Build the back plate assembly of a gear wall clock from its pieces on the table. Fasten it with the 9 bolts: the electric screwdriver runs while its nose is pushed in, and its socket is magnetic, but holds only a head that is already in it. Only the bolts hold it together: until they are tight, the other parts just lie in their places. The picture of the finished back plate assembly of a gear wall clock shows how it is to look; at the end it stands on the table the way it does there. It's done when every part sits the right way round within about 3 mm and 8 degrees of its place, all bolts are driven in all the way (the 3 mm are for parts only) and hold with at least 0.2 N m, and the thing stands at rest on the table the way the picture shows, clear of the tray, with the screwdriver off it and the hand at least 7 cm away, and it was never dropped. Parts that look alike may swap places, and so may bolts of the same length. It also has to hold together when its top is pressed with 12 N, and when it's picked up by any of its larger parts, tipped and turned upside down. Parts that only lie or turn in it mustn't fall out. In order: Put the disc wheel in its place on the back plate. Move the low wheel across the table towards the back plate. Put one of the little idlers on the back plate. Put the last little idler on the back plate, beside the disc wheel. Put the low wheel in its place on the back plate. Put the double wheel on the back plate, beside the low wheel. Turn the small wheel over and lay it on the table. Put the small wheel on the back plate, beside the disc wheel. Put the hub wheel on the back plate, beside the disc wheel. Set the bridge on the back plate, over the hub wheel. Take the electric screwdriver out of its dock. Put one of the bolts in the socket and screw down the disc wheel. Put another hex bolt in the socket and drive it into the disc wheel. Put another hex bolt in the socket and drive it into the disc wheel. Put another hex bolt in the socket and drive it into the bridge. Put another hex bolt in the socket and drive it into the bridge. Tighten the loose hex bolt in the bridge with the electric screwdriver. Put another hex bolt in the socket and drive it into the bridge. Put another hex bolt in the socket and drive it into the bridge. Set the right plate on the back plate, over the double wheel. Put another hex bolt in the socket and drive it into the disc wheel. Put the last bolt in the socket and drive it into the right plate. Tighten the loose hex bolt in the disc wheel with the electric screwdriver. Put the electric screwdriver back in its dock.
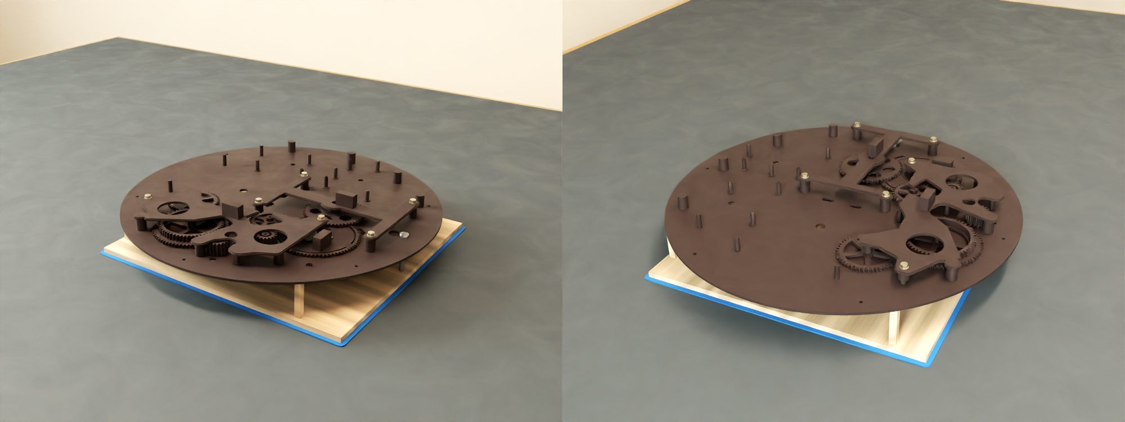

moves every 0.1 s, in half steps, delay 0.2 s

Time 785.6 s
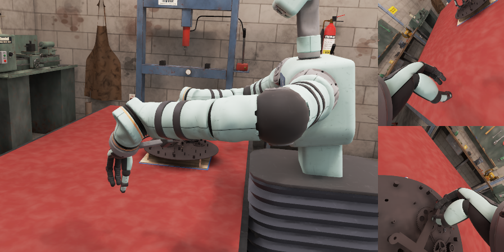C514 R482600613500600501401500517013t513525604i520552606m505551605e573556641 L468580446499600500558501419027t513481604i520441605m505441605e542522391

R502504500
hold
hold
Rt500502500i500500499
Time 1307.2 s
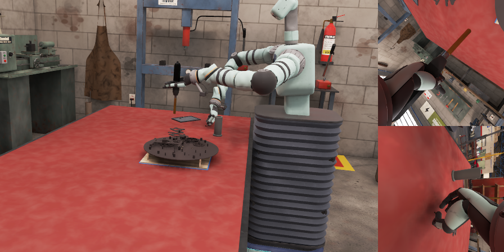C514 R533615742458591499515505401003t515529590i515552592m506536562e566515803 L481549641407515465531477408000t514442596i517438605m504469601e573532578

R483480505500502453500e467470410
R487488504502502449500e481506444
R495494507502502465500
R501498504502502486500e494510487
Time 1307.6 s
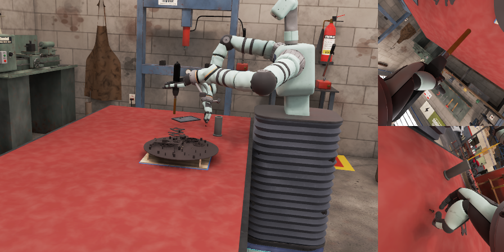C514 R529612743489599499513501401002t515529590i515550592m506536562e557504782 L480549641407515465531478408000t514442596i517438605m504469601e573532578

hold
hold
hold
hold
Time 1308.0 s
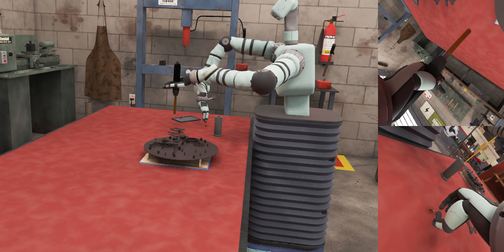C514 R529612743500600500512500401002t515529590i515550592m506536562e556505780 L481549641407515465531477408000t514442596i517438605m504469601e573532578

hold
hold
hold
hold
Lt504480484
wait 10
R502488502
R502470502e506482509
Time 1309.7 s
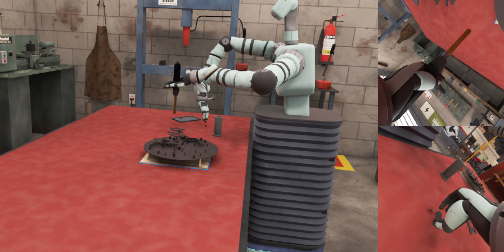C514 R529612743500600500512500401002t515529590i515550592m506536562e556505780 L481549641407515465531477408000t515442596i517438605m504469601e573532578

R504450501e511468518
R504432501e518454521
R504420501e522446523
R502410502e526444524 L504496501
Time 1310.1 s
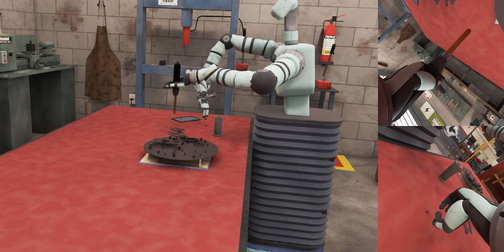C514 R529605743500600500512500401002t515529590i515550592m506536562e559497784 L480549641407515465531477408000t515442596i517438605m504469601e573532578

R500406502e531446527
R502396502e535444527 Li500509499
R506404501e537452526
R502410500e532460521
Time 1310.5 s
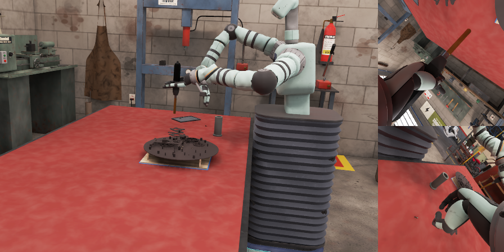C514 R529585743499600500512501401002t515529590i515550592m506536562e566484790 L481550641407515465531477408000t515442596i517438605m504469601e573532578

R504424499e526474520
R502430502e524482520
R503440504e521490519
R502450502e517494517
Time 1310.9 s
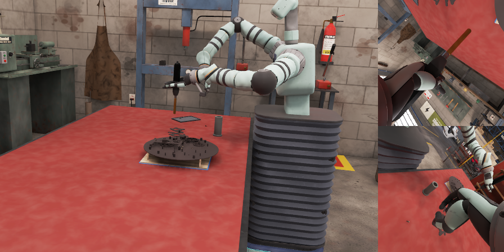C514 R529566743499600501512501401002t515529590i515550592m506536562e573476796 L481549641407515465531478408000t515442596i518438606m504469601e573532578

R502464502
R504482501
hold
hold
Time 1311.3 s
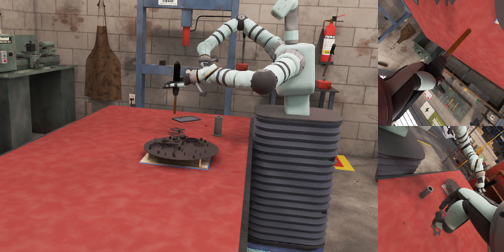C514 R529557743500600500512501401002t515529590i515550592m506536562e577474798 L481549641407515465531477408000t515442596i518438606m504469601e573532578

hold
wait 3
R502496498498500502500
R494494489493502505500
R484492476486504511500
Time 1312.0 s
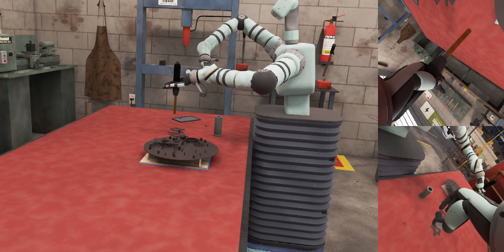C514 R529557743500600500512500401002t515529590i515550592m506536562e577474798 L481549641407515465531477408000t515442596i518438606m504469601e573532578

R473488462477508518500
R460480454469516523500e495532519
R447468452464524528500
R434460456461534533500e496544527
